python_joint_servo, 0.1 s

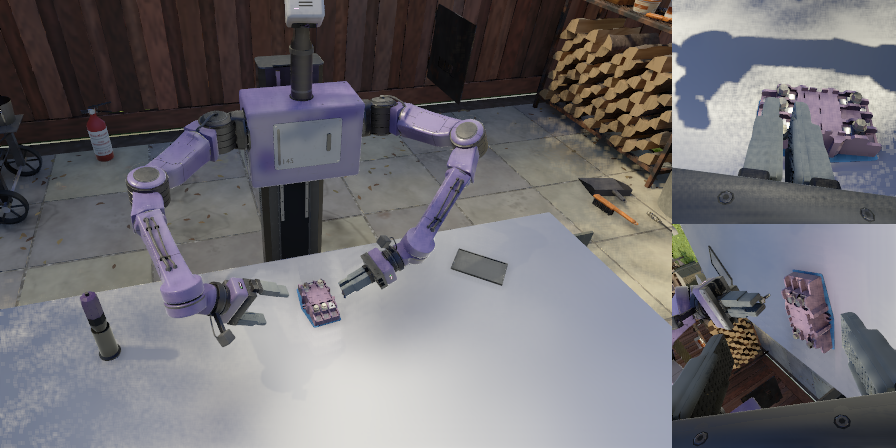R joints 88 45 85 60 1 -100 -145, 590 -203 139, -16 82 -54, -3 -55 -83, 86. L joints 101 38 52 97 30 -32 63, 526 -3 81, 12 -92 -36, -99 -8 -10, 10. Torso joints 648. Base. Camera 1320 -309 958, -74 25 -62, 29 96 4
right.servo_j([1.531, 0.792, 1.479, 1.051, 0.009, -1.745, -2.533])
right.gripper.move(0.086)
left.servo_j([1.765, 0.657, 0.903, 1.692, 0.523, -0.555, 1.098])
left.gripper.move(0.010)
torso.move(0.648)
base.move(0.000, 0.000, 0.000)

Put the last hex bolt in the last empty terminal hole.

right.servo_j([1.538, 0.792, 1.464, 1.052, 0.017, -1.741, -2.540])
left.servo_j([1.607, 0.611, 1.022, 1.615, 0.610, -0.559, 1.073])
left.gripper.move(0.000)
torso.move(0.649)
base.move(0.000, 0.000, 0.001)
